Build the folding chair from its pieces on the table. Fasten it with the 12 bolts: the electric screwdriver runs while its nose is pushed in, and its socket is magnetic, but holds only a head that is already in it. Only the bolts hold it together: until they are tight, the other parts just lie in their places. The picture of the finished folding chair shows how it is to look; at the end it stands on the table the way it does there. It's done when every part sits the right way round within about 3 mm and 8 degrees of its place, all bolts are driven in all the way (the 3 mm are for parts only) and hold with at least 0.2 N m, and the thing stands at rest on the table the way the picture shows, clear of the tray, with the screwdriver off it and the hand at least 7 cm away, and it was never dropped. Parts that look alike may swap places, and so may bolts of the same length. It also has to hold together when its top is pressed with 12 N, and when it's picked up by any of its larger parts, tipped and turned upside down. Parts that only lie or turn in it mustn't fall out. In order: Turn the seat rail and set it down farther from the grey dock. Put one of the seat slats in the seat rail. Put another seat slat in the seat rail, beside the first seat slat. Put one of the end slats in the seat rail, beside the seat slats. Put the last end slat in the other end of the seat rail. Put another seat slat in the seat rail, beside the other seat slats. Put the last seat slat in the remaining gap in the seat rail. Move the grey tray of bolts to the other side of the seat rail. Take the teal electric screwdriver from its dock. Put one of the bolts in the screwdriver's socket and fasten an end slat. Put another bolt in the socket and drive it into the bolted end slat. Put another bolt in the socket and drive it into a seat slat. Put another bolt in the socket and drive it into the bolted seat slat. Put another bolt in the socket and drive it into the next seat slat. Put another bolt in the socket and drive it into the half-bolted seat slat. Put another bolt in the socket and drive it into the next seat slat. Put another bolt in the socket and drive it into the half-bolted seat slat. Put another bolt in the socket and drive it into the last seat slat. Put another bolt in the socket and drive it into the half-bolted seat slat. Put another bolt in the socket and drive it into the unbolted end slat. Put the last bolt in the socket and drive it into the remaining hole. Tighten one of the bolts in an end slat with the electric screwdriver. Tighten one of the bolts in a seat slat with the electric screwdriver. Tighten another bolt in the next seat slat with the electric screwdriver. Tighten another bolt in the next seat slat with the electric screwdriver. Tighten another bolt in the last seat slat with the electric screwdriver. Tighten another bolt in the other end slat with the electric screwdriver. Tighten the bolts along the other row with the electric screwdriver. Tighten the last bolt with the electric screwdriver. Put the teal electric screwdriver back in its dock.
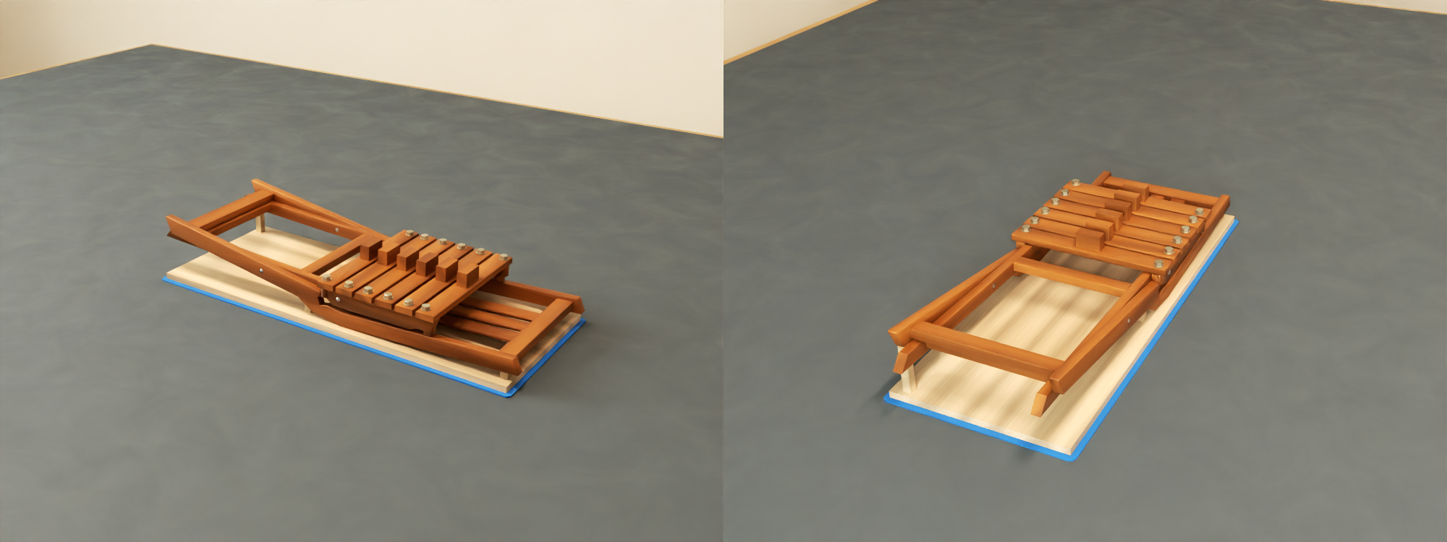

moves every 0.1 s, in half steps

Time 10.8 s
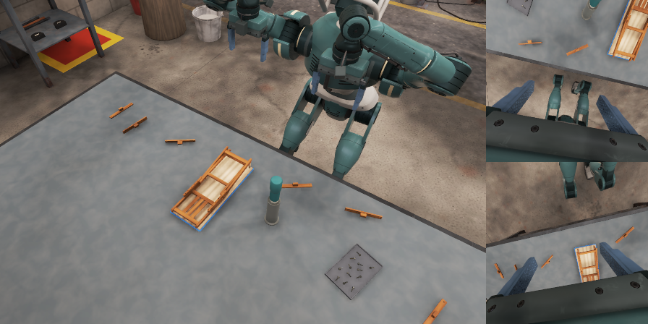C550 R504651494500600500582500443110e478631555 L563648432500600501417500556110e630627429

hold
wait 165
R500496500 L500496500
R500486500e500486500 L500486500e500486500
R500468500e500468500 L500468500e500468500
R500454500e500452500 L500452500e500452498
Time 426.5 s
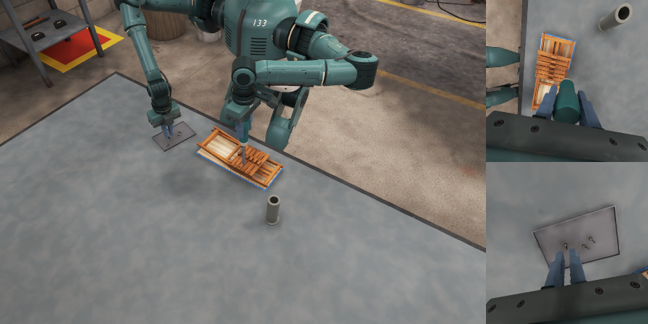C550 R429730481500600500582500558010e409622529 L501681434501600500444501417034e576628437

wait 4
R500502500 L500502500
R502506500 L498506502
R502514500 L498512502
R502520500e511506486 L498516502
R502522500 L498516502
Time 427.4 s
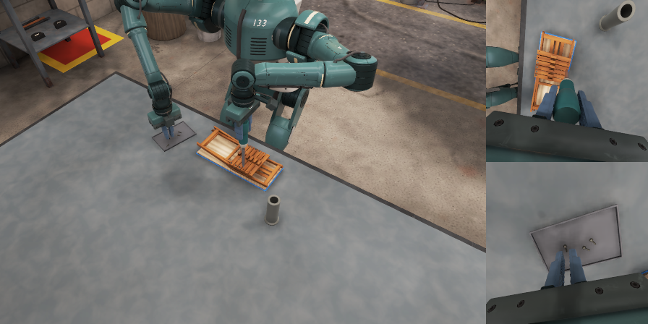C550 R429733481500600500582500558010e410623528 L501684435501600500444501417034e576629437

R502518498 L500516502
R500514500 L500512502
R498510500 L500510500
L500506500
hold
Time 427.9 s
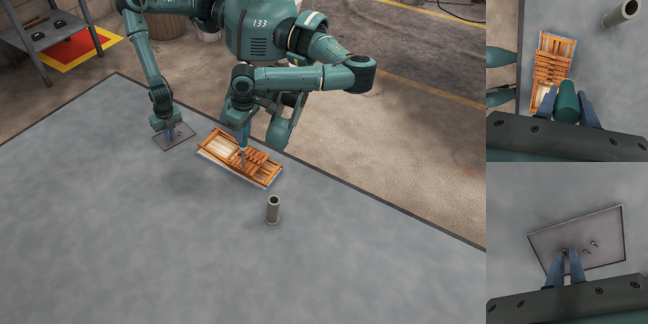C550 R429736481500600500582500558010e410625526 L501687435501600500444501417034e575631436

hold
R498502500500500500490
hold
hold
hold
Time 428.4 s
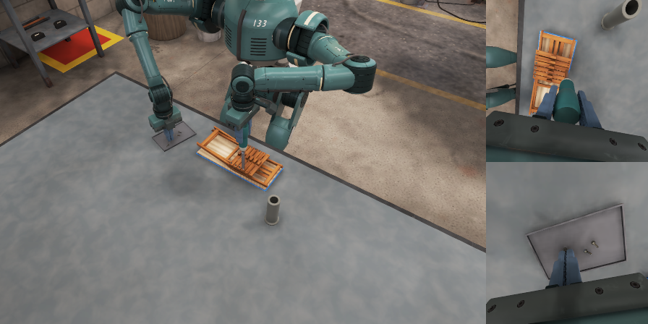C550 R429736480500600500582500558002e410625526 L501687435501600500444501417034e576631436

hold
hold
hold
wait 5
R500498500 L498500500
R500492500
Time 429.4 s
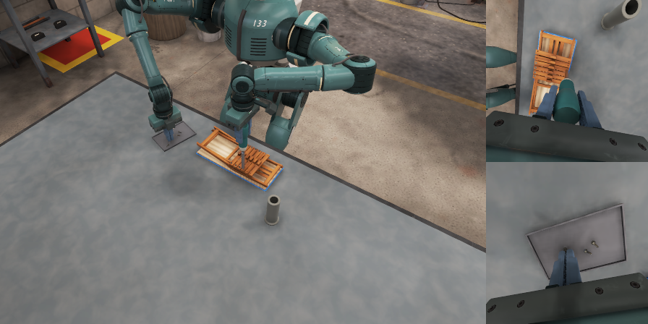C550 R429736481500600500582500558002e410625526 L500688435501600500444501417034e575631436

R500484500 L500502500
R500478498 L502502500
R500476500 L502504500
R502478500
R502484500
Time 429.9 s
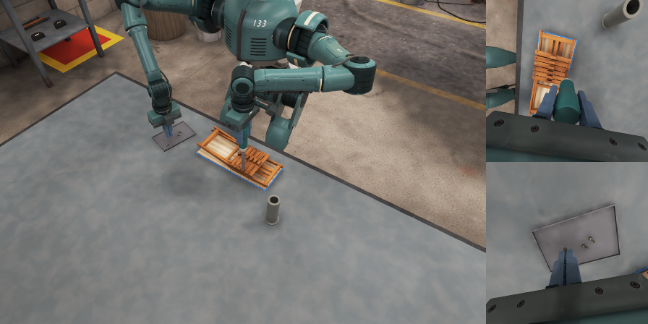C550 R429730480500600500582500558002e410621528 L501689435501600500444501417034e576631436

hold
L500500500e500492502
R500500500
hold
hold
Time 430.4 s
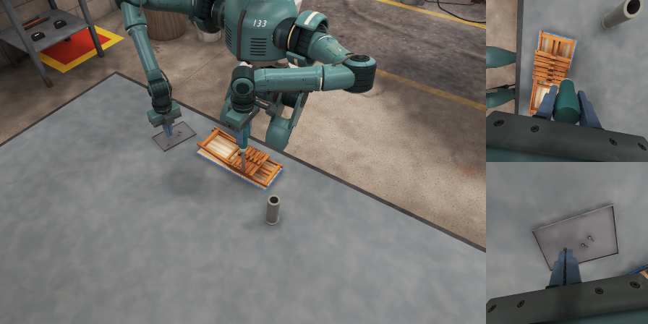C550 R429730480500600500582500558002e410621529 L501689435501600500444501417034e576630437

L500500500
hold
hold
hold
hold
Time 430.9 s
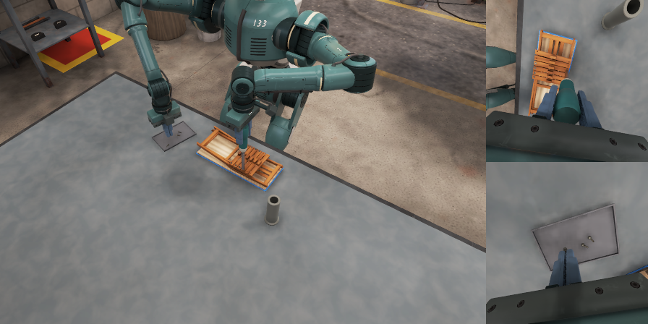C550 R429730480500600500582500558002e410621529 L501689435501600500444501417034e576631437

hold
hold
hold
hold
R500498500500498500500 L500502500
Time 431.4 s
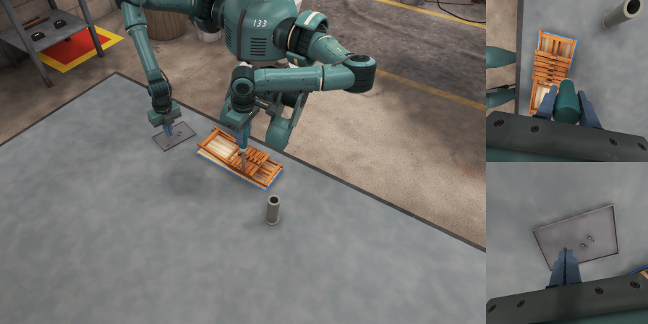C550 R429730480500600500582500558002e410621529 L501689435501600500444501417034e576631436

R506492499500488498500 L500506500
R513484494499476496500 L500512500
R524472490495458493500 L500512500
R535462488492440488500e466518533
R545454484486422485500e452538542 L500508500
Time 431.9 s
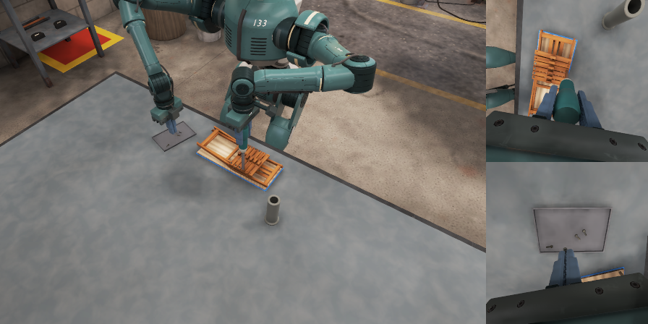C550 R436723478507600497556499583002e407622532 L501689435501600500444501417034e575631436

R550454482482410485500
R554460479478404486500
R558472480476404488500
R558486480471404489500 L500508500
R556494479467404490500
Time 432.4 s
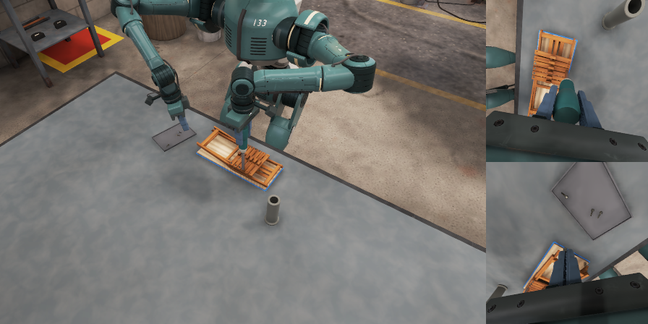C550 R450715473525596489474517595002e400630537 L501690435501600500444501417034e575631436

R556498479463406492500 L500508500
R557500477460408495500
R556500479456410496500
R556498479454410496500 L500508500
R554498479450412497500
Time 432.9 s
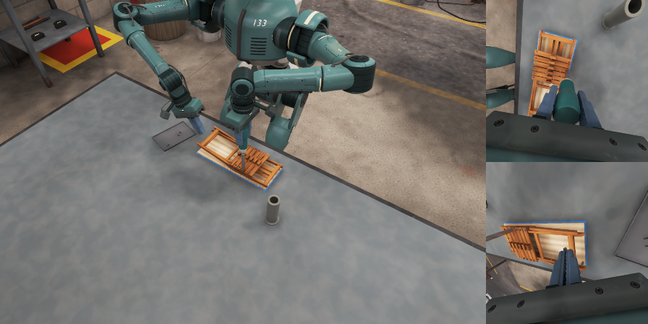C550 R465715468542589481417546533002e399642535 L501690435501600500444501417034e575631436

R555498477447412501500 L500508500
R556498479443416502500e506540489
R556500479441416502500
R556508481438418504500 L500508500
R556512479436422505500
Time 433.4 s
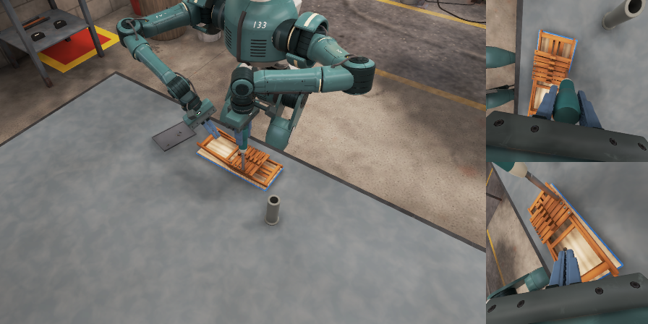C550 R480715463557578474425537446002e400654533 L501690435501600500444501417034e575632436

R554522479436430505500 L500506500
R552526479440438506500 L500502498
R544530481452454506500 L500500500
R538530480465468504500e525534484 L500500500
R529532483479482503500
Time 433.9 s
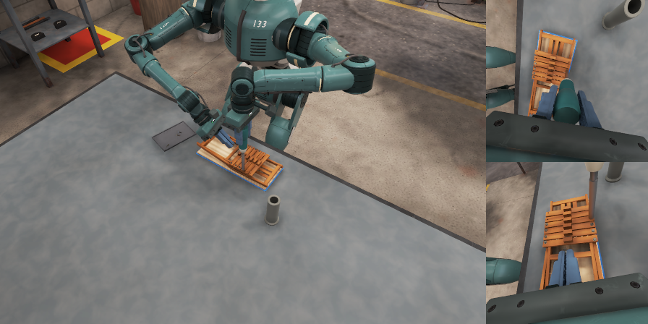C550 R492722457566568470456503410002e405668529 L501690435501600500444501417034e575631436

R522530488490492500500
R511524494
R505514497500500500500
R502508500
R500506500
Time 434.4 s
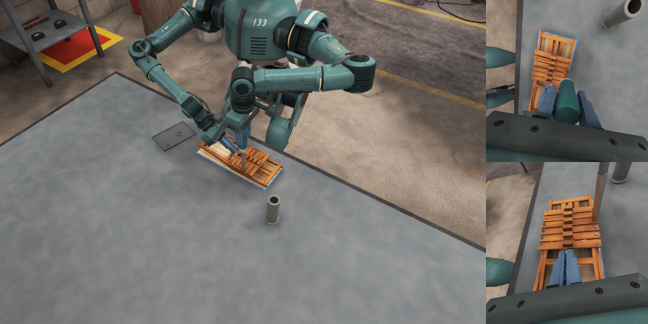C550 R494726456567568469458500409002e409671527 L501690435501600500444501417034e575630436

hold
hold
hold
R500506502
hold
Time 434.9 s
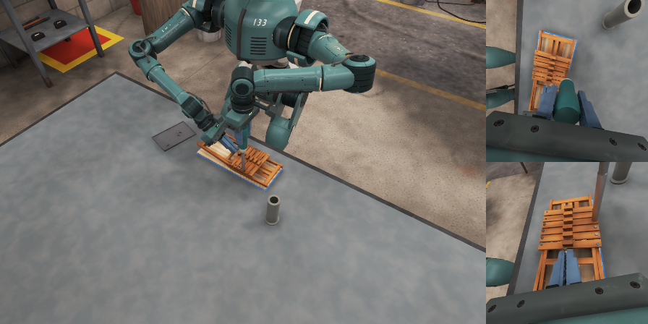C550 R494726456567568469458500409002e408671527 L501690435501600500444501417034e575630436

hold
hold
hold
hold
hold
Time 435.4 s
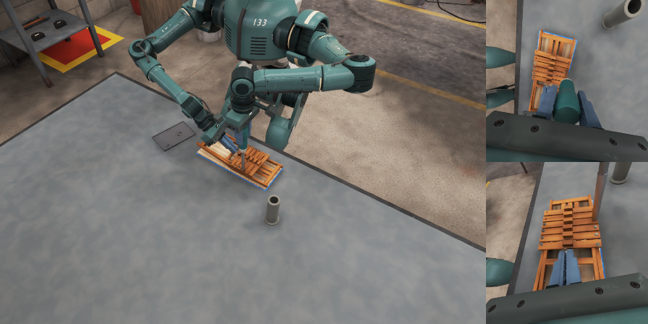C550 R494726456567568469458500409002e408671527 L501690435501600500444501417034e575630436

hold
L500506500
L500510500
L500512500
hold
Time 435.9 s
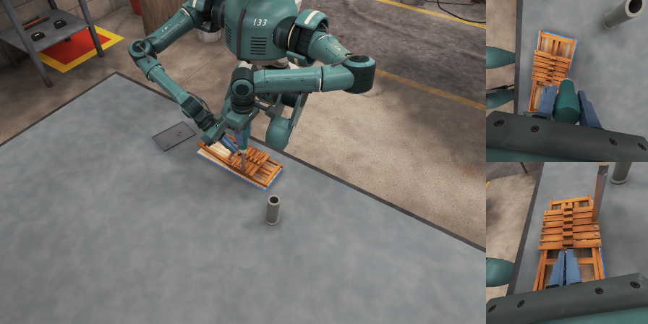C550 R494726456567568469458500409002e408671527 L501690435501600500444501417034e575631436

hold
L500508498
hold
hold
L500508500
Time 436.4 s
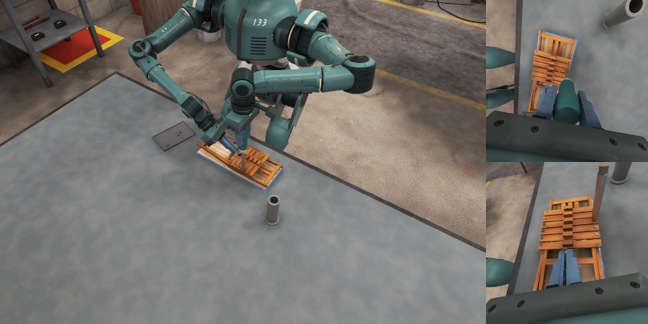C550 R494726456567568469458500409002e408671527 L501690435501600500444501417034e575631436

hold
hold
L500504500
L500502500
L500498500
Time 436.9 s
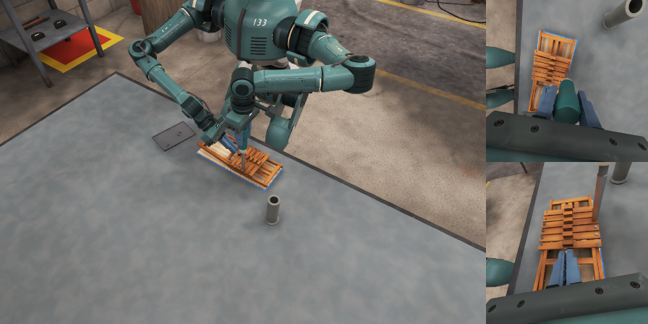C550 R494726456567568469458500409002e408671527 L501690435501600500444501417034e575631436

hold
hold
hold
hold
hold
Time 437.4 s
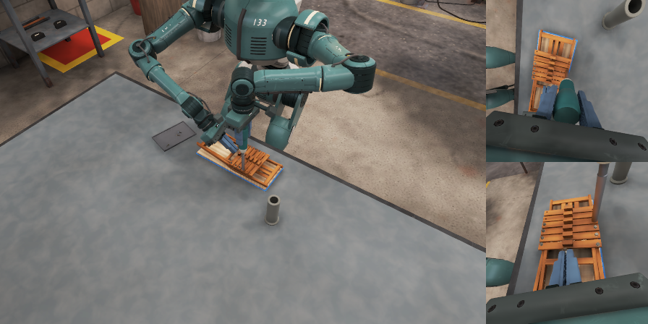C550 R494726456567568469458500409002e408671527 L501690435501600500444501417034e575631436

hold
hold
hold
hold
hold
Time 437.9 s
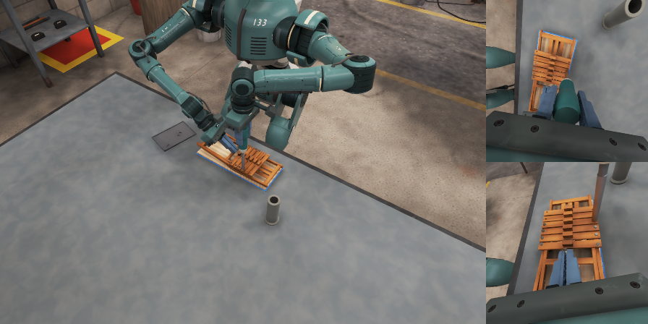C550 R494726456567568469458500409002e408671527 L501690435501600500444500417034e575631436

hold
hold
hold
hold
hold
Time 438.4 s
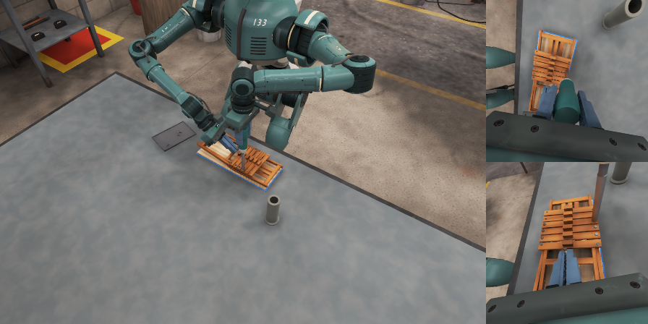C550 R494726456567568469458500409002e408671527 L501690435501600500444500417034e575631436

hold
hold
hold
hold
hold
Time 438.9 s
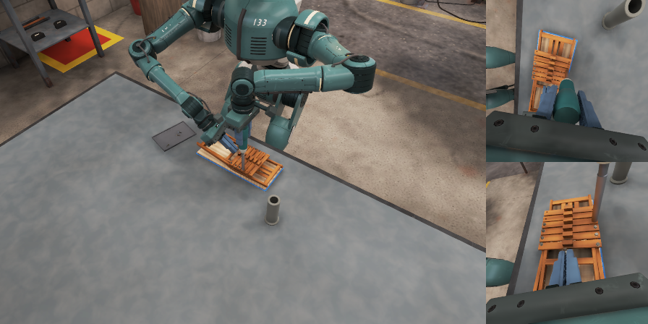C550 R494726456567568469458500409002e408671527 L501690435501600500444500417034e575631436

hold
hold
hold
hold
hold
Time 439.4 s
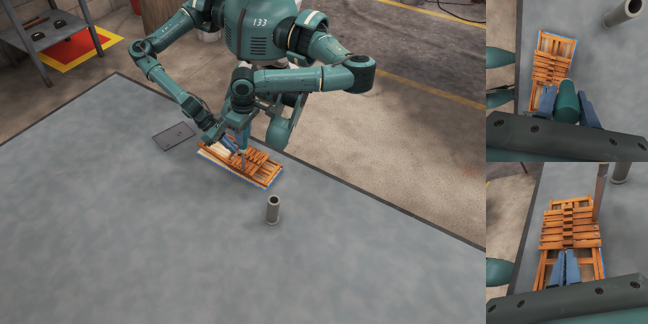C550 R494726456567568469458500409002e408671527 L501690435501600500444500417034e575631436

hold
hold
hold
hold
hold
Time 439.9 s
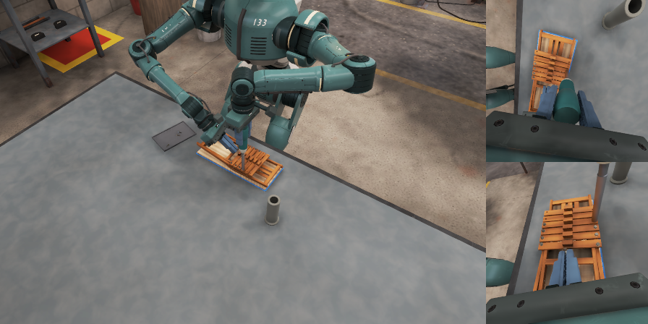C550 R494726456567568469458500409002e408671527 L501690435501600500444500417034e575631436

hold
hold
hold
hold
hold
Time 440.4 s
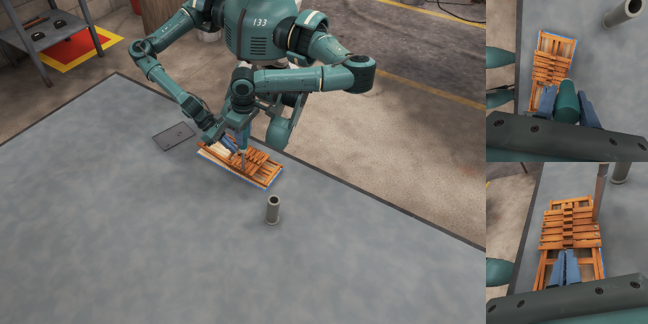C550 R494726456567568469458500409002e408671527 L501690435501600500444500417034e575631436

hold
hold
hold
hold
hold
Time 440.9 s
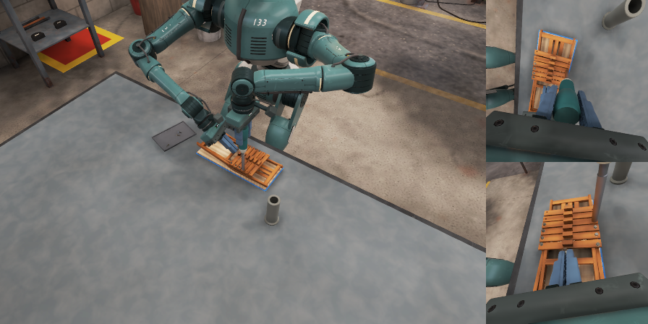C550 R494726456567568469458500409002e408671527 L501690435501600500444500417034e575631436

hold
hold
hold
hold
hold
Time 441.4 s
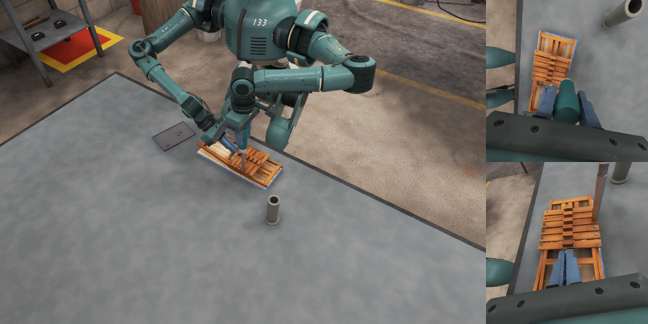C550 R494726456567568469458500409002e408671527 L501690435501600500444500417034e575631436

hold
L500500500
L500496500
L498490500
L498482500
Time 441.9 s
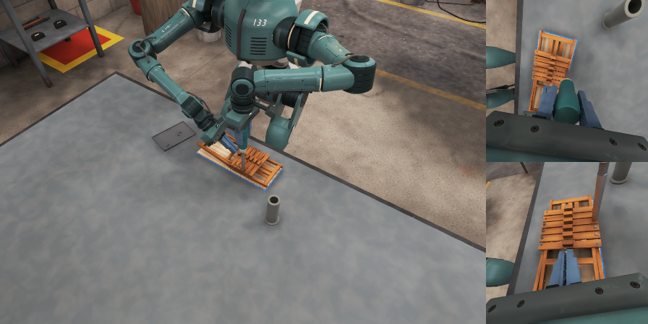C550 R494726456567568469458500409002e408671527 L500689435501600500444501417034e575631436

L498476500
L498476500
L498474500
L496472499
R498500502 L494470497
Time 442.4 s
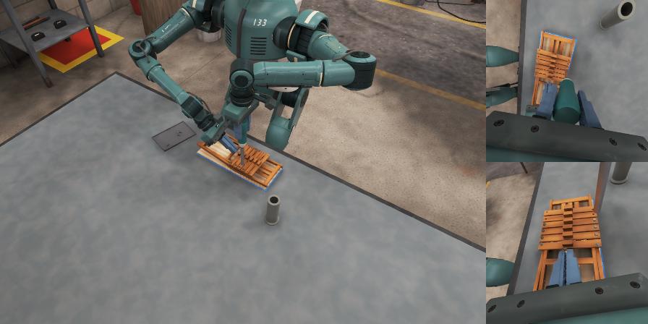C550 R494726456567568469458500409002e408671527 L500683435501600500444501417034e575628437

R494492501 L492470497
R485474495498500498500 L490468498
R474460485496500489500 L482466499
R456456470490500478500 L465460494
R443458456486500465500 L449458491
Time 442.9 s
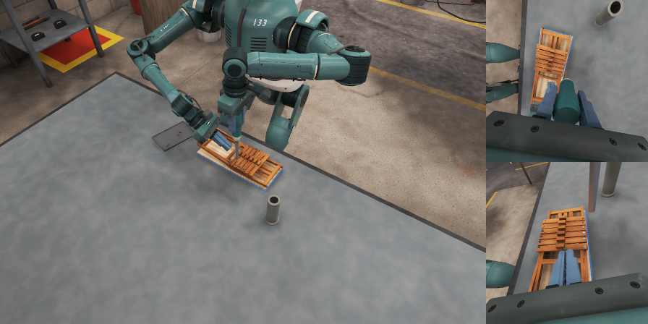C550 R487718452574559467458501409002e406673531 L494673434501600501444501417034e570625437

R433462444480500454500 L437460489
R431466439476500449500 L433464490
R447474442478500453500 L438472493
R468478450482500462500 L452482498
R495486461488500478500 L471492501
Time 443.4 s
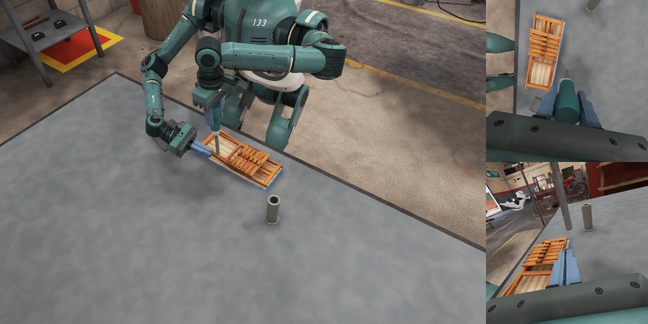C550 R474711438590520460459501409002e414691534 L479666432501600500444501417034e554621438

R511490471494502489500 L487500504
R518494481 L495502503
R514498488
L500498500
R502500498
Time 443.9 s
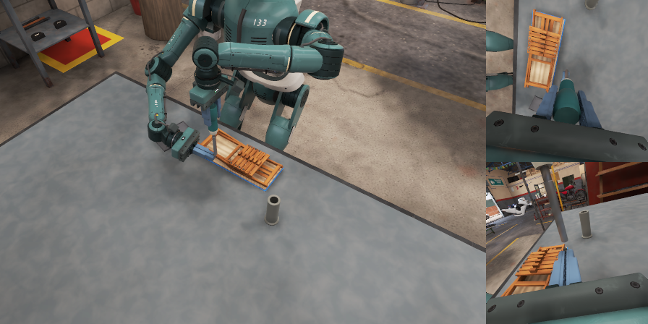C550 R477710434590517459458501409002e418692530 L478667432501600500444501417034e552621438

hold
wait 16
L498498502
L497500504
L495502505
L493504505e495496505
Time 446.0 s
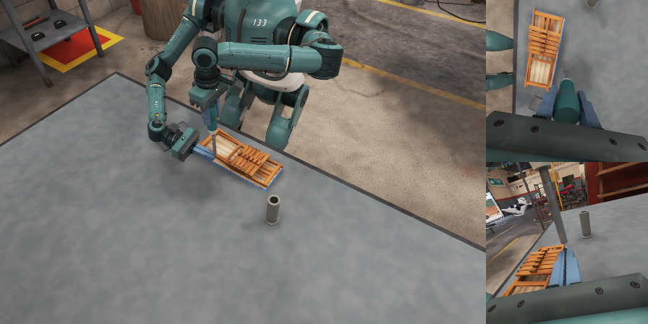C550 R477710434590517459458501409002e418692530 L477667433501600500444501417034e552621438

L493504505
L495502503
L497500504
L498504502
L498504502
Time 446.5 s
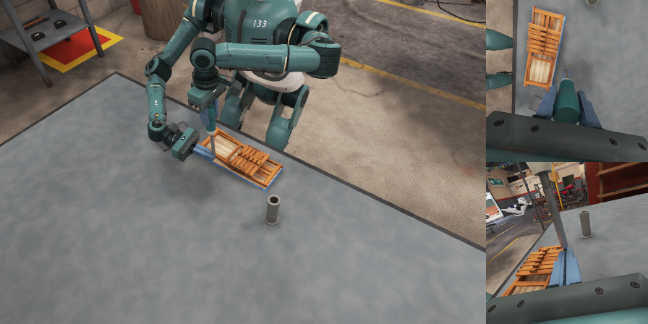C550 R477710434590517459458501409002e418692530 L476669434501600500444501417034e551621439

L500506500
hold
hold
R500498500 L500498500
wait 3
L500500500
L500502500
L500504500
